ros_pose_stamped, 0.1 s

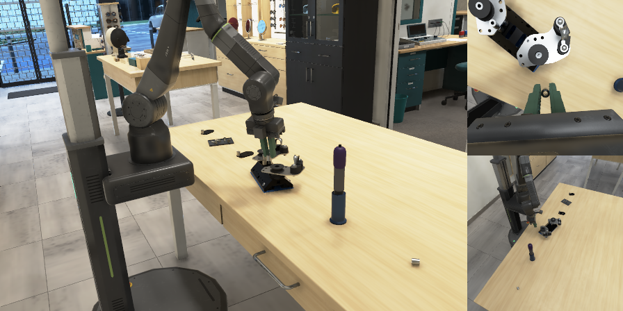R 365 -299 158, 19 11 -98, 50 -86 0, 14. Base. Camera -254 -1373 619, 39 85 -35, 90 -44 -7
pose: {position: {x: 0.3647, y: -0.2986, z: 0.1577}, orientation: {x: -0.960, y: -0.259, z: -0.106, w: 0.027}}
gripper: {position: 0.0139}
base: {forward: 0.0000, left: 0.0000, turn_left: 0.000}

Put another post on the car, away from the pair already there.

pose: {position: {x: 0.3967, y: -0.2652, z: 0.1507}, orientation: {x: -0.961, y: -0.259, z: -0.095, w: 0.026}}
gripper: {position: 0.0000}
